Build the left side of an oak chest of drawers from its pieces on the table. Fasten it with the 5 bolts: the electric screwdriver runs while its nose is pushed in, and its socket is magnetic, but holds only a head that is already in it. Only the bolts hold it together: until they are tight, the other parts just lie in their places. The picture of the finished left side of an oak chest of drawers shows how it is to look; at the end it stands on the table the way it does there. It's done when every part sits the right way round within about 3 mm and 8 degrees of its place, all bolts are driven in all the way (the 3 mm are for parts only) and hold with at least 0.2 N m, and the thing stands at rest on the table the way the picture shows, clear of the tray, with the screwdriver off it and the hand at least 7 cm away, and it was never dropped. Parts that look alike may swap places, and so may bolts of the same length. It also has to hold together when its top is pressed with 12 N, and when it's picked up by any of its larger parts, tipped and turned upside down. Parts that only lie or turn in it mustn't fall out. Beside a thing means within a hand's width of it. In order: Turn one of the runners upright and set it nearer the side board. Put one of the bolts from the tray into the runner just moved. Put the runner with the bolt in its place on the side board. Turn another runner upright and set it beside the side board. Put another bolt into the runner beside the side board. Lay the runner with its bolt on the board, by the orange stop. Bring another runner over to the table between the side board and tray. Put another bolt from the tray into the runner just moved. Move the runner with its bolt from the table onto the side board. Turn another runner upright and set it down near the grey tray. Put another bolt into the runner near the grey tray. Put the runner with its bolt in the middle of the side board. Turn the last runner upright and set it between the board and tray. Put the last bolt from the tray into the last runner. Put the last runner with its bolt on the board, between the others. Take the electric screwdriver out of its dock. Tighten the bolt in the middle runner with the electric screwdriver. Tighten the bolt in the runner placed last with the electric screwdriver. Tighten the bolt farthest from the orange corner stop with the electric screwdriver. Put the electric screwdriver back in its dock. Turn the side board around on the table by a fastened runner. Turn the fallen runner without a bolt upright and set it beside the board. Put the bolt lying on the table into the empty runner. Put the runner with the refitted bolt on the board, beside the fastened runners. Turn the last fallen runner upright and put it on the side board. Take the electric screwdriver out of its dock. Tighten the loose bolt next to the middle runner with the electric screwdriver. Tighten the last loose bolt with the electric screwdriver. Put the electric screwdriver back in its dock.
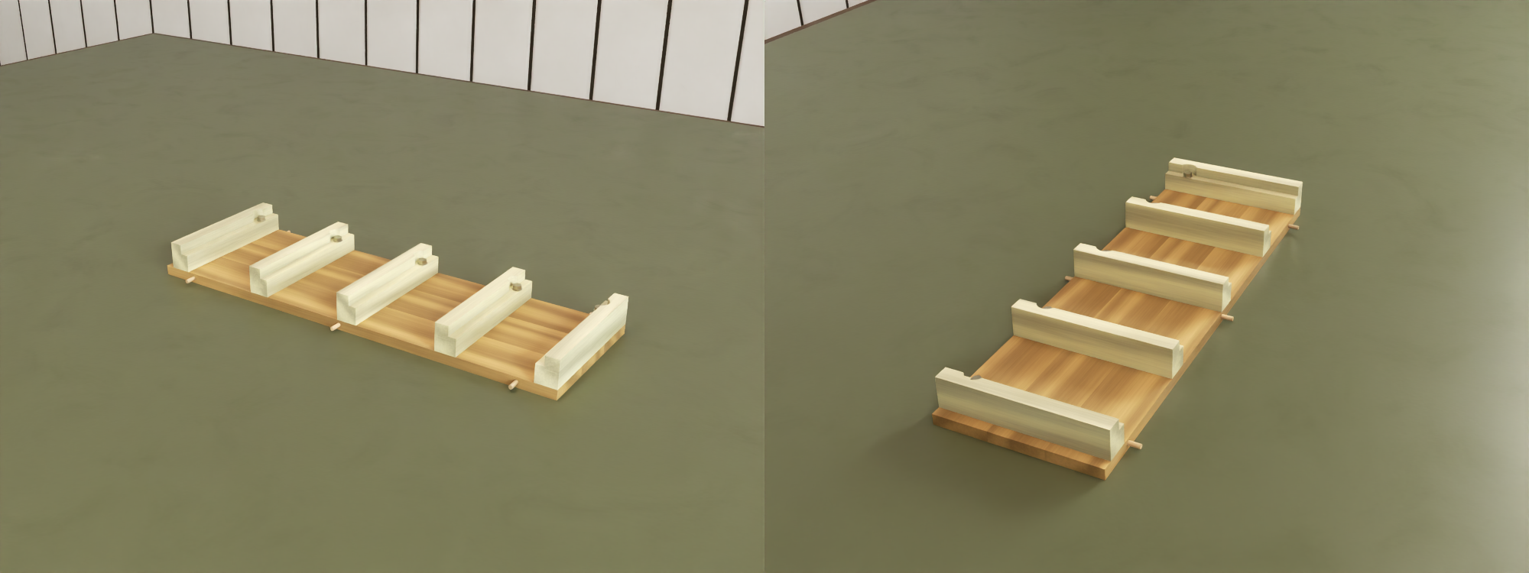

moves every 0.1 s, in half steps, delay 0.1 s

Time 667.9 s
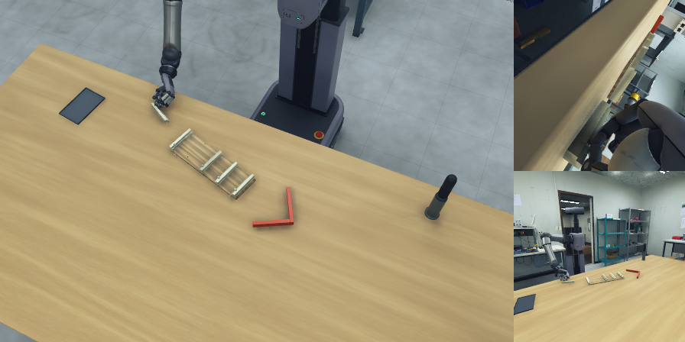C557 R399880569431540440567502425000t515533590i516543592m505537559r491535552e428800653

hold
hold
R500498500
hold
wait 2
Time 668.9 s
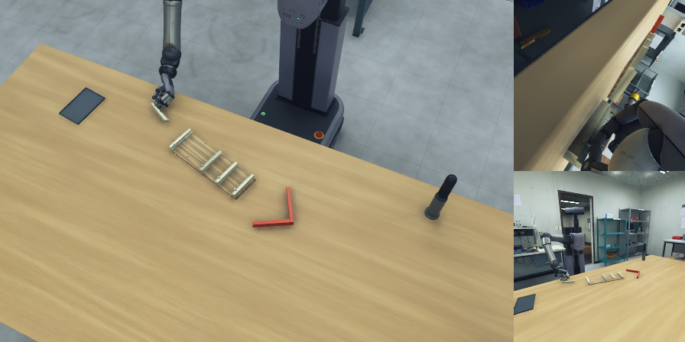C557 R399880569431540440567502425000t515532590i516543592m505537559r491535552e428800653

R504496501497500500500t500501500
R504494501
R503490502494500501500
R502488501492500501500
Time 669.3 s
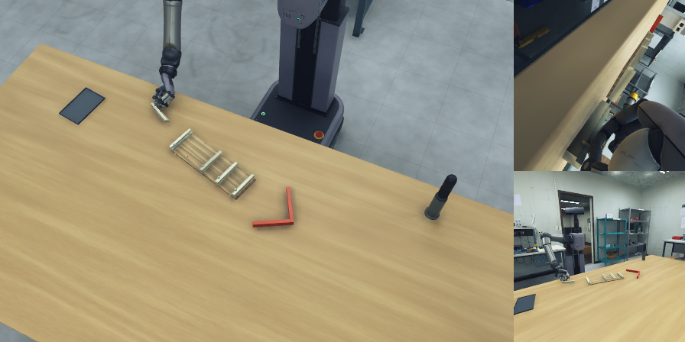C557 R399879569431539439567501425000t515532590i516543592m505537559r491535552e428800653

R500490500490500503500
R497492498490500503500
R497496498490500503500
R497498498
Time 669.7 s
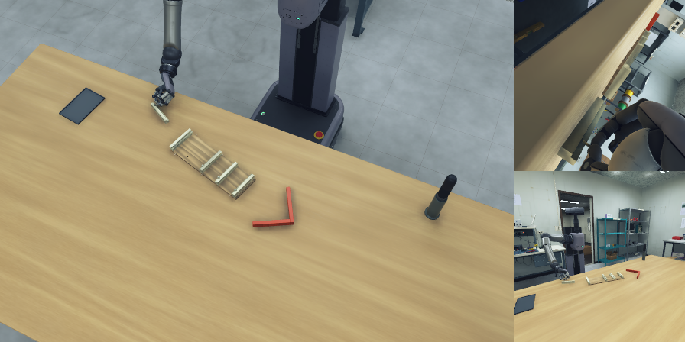C557 R399878569431536437567498425000t515532590i516543592m505537559r491535552e428801654

hold
R501500498
hold
R501500498
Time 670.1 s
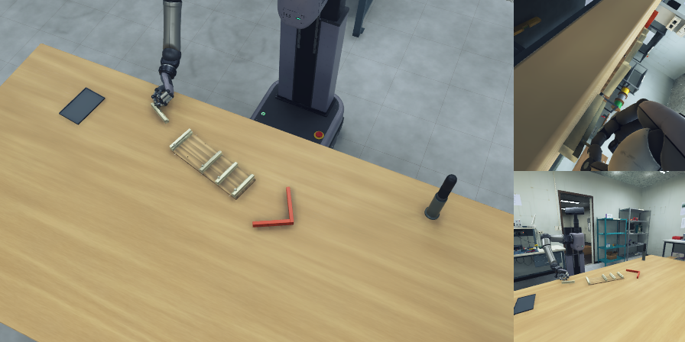C557 R398878569431534436567496426000t515532590i516543592m505537559r491535552e428802654

hold
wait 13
R504502501
R506506502
R506506502
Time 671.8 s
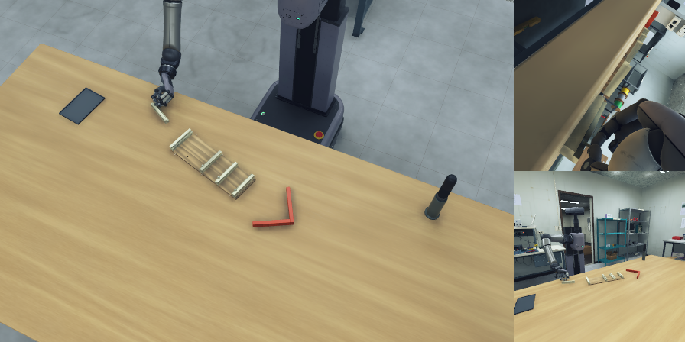C557 R398878569431534436567497426000t515532590i516543592m505537559r491535552e428802653

hold
hold
R502500501
hold
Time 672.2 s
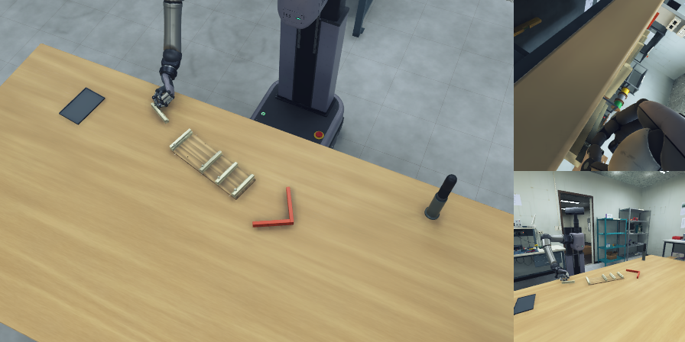C557 R399879569431534436567496426000t514532590i516543592m505537559r491535552e428802653

hold
hold
hold
hold
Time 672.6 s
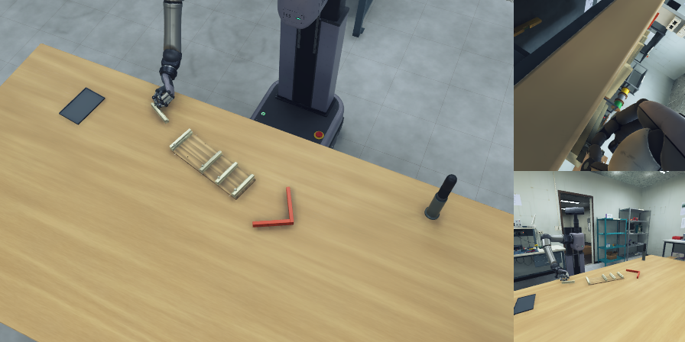C557 R399879569431534436567497426000t514532590i516543592m505537559r491535552e428802653

hold
hold
hold
R501496498
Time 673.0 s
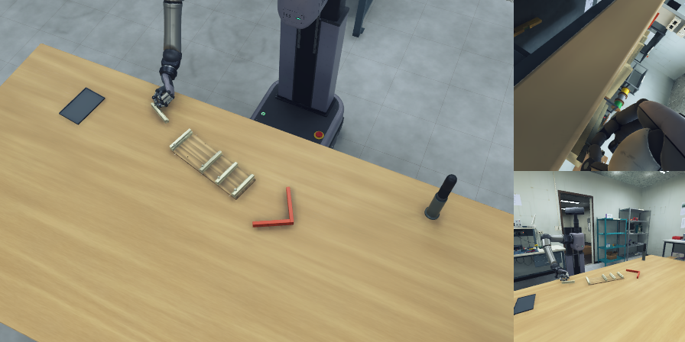C557 R399879569431534436567497426000t514532590i516543592m505537559r491535552e428802653

R501494498
R501492498503500500500
R504494501506500499500
R508496503507500498500
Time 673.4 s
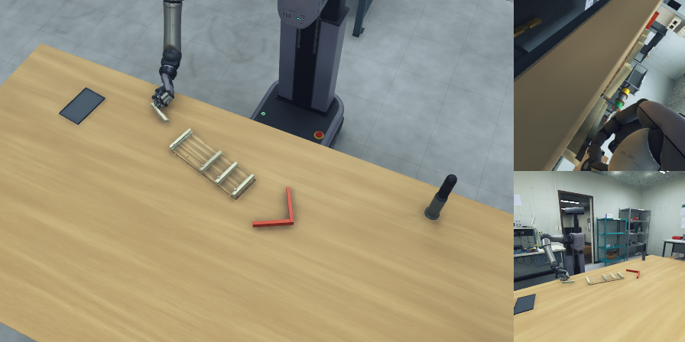C557 R399879569431535437567497425000t514532590i516543592m505537559r491535552e428802653

R509498504507500498500
R509500504508500499500
R506500502508500499500
R504502501
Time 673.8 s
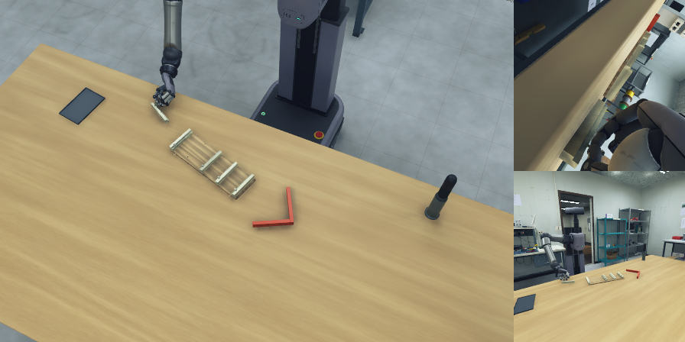C557 R400879570431538438567500425000t514532590i516543592m505537559r491535552e428800654

R503502500506500499500
R500502497
hold
R500500497
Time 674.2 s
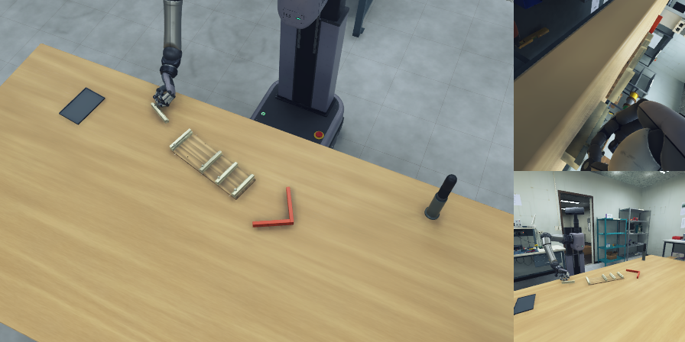C557 R399879570431540439567501425000t514532590i516543592m505537559r491535552e428799653

R500500497
R498502499
R498502499e498508503
hold
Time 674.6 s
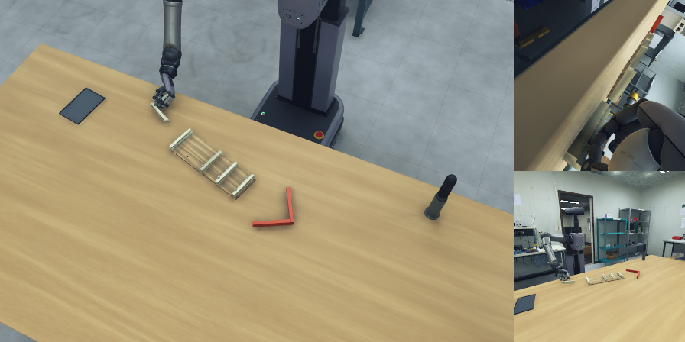C557 R399880569431540439567501425000t514532590i516543592m505537559r491535552e428800653

hold
hold
hold
hold
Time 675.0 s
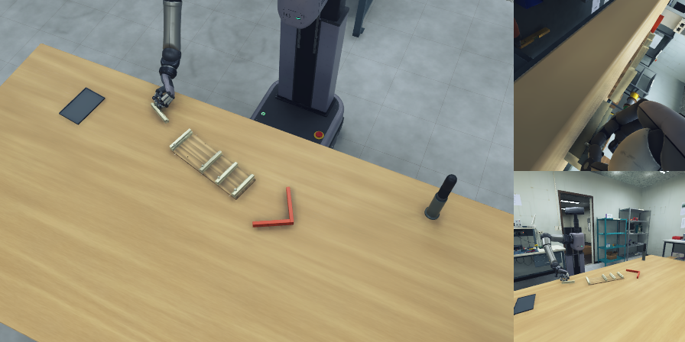C557 R399880569431540439567501425000t514532590i516543592m505537559r491535552e428800653

hold
hold
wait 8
R502496501
R503494502497500500500
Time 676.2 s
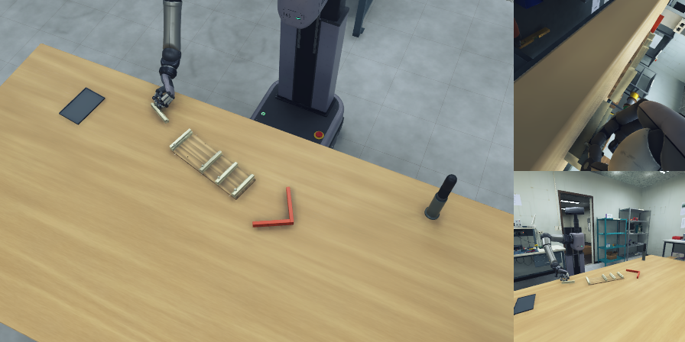C557 R399880569431540439567501425000t514532590i516543592m505537559r491535552e428800653

R503492502494500501500
R502490501493500502500
R500490500492500504500
R498492499490500503500
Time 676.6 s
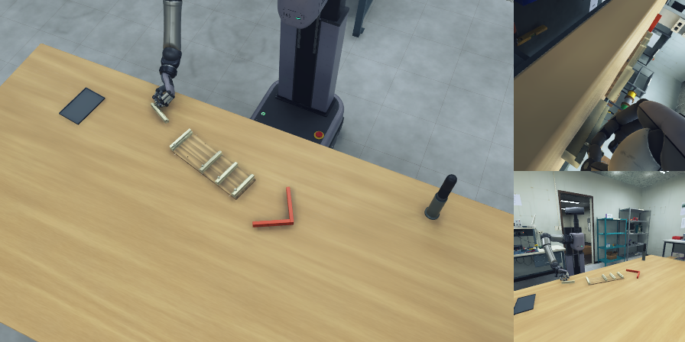C557 R399879569431537438567499425000t514532590i516543592m505537559r491535552e428801654

R497496498490500503500
R498498496
R498502496494500501500
hold
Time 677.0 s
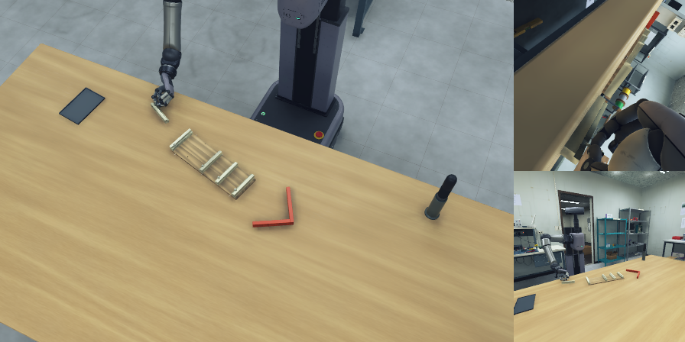C557 R398878569431534437567497425000t514532590i516543592m505537559r491535552e428802654

hold
R502500501
hold
hold
hold
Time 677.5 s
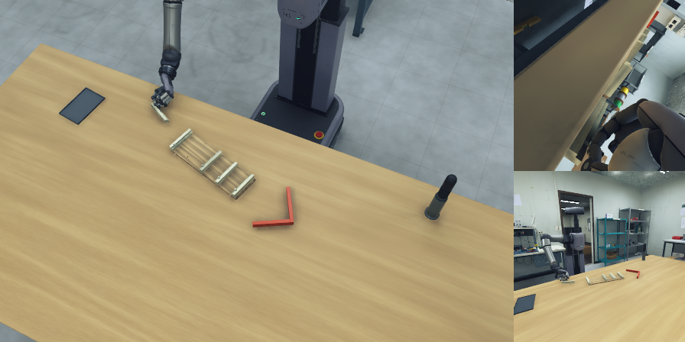C557 R398879569431533436567496425000t514532590i516543592m505537559r491535552e428803654

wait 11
R503502500
R504504498
R504504498t501502499
R501502498
hold
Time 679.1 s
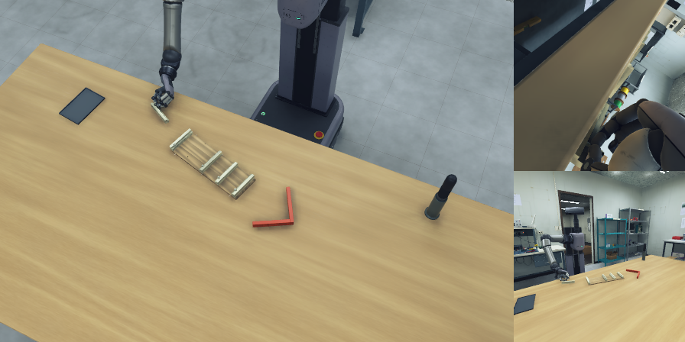C557 R398879569431533436567496425000t515532590i516543592m505537559r491535552e428803653

hold
Rt500502499
hold
hold
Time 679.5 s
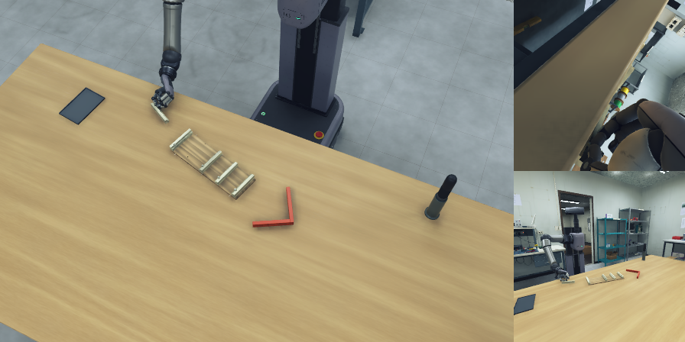C557 R398880569431533436567496425000t515532590i516543592m505537559r491535552e428803653

hold
hold
hold
hold
hold
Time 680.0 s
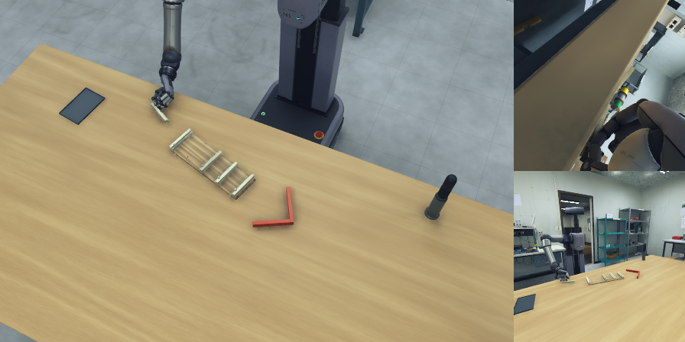C557 R398880569431533436567496425000t515532590i516543592m505537559r491535552e428803653

hold
Rt500501499i500499499
Rt500501500i500499500
Rt500499500i500501500
Rt500497500i500503500
Rt500495500i499504500
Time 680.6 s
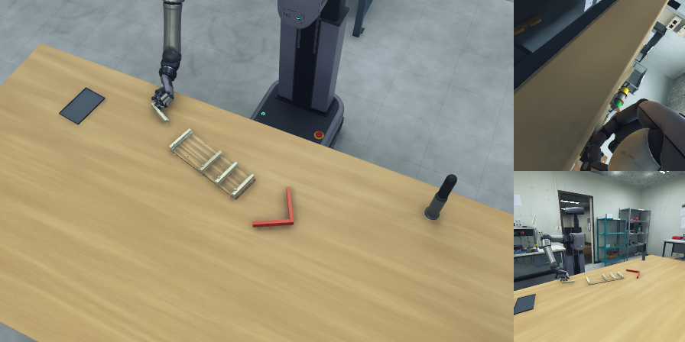C557 R398880569431533436567496425000t515531590i516544592m505537559r491535552e428803653

Rt500496500i499507500m500500501r500500501
Rt500499500i499505500m500500502r500499502
Rr500499503
R502496501502500501500m500500502
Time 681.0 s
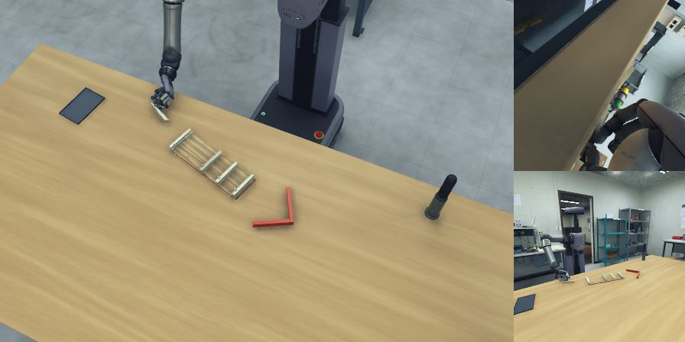C557 R398880569431533436567496425003t515528590i515550592m505537561r491534554e428803653

R503490500
R506482499508500499500
R507478500521500496500m500500501
R508474499532500494500
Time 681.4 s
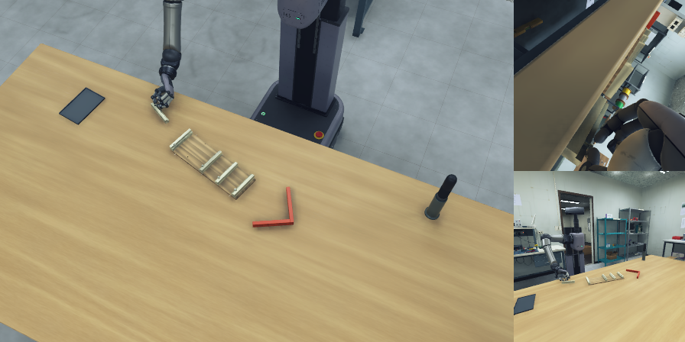C557 R398878569431537438567499425002t515529590i515550592m505537562r491534555e428801654

R510474500539502492500
R510474500539502492500
R509478502536502492500
R506482502529502494500
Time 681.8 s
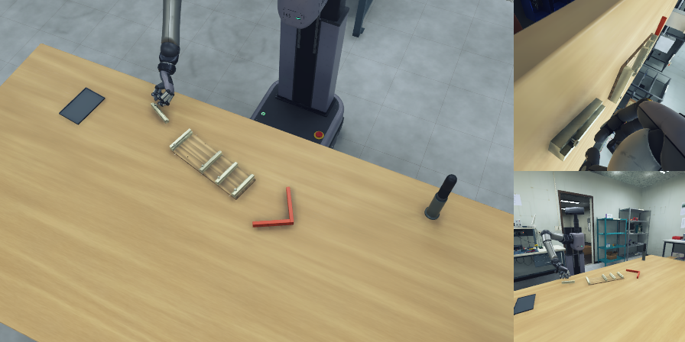C557 R400875568433552447566511426002t515529590i515551592m505537562r491534555e430791653

hold
R503494500
hold
hold
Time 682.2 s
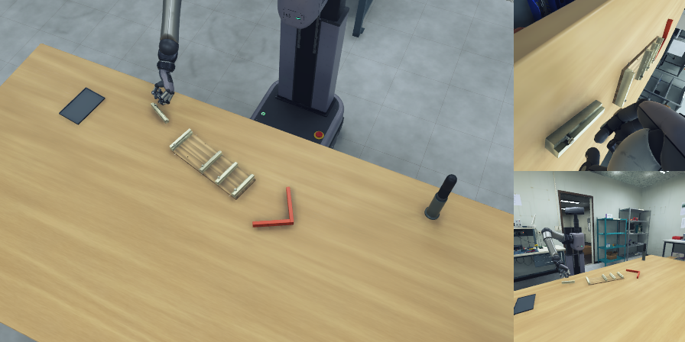C557 R400874569433557452566516427002t515529590i515551592m505537562r491534555e431788652

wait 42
Rt500499501i500501501
Rt500491507i499512505m499502507r500500503
Rt499470513i499533507m498517526r499504520
Rt499453506i500545503m497549534r498532540
Rt497451492i501543494m499569520r498565533
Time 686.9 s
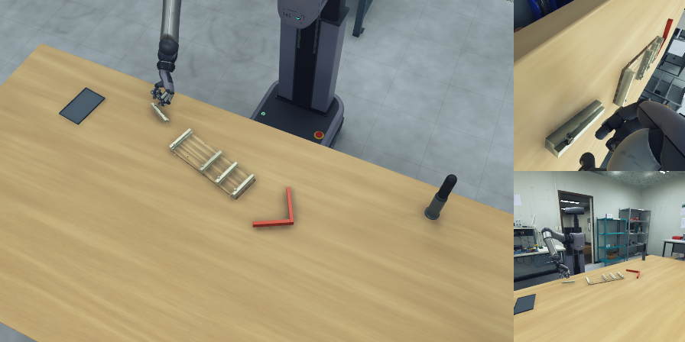C557 R400874569433557452566516427034t514511602i514572599m504544580r490534568e431788652

Rt498468487i504529490m500554504r499568514
Rt499484489m501528494r500545495
Rm500511495
Rm500506497r500509494
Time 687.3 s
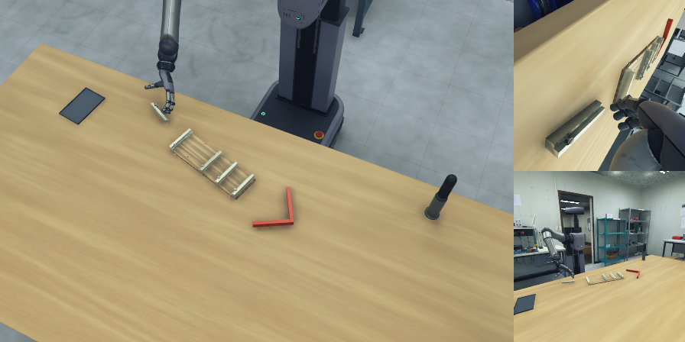C557 R400874569433557452566516427081t512470590i517609590m503607593r490605591e431788652

Rr500506496
Rt500499499
hold
hold
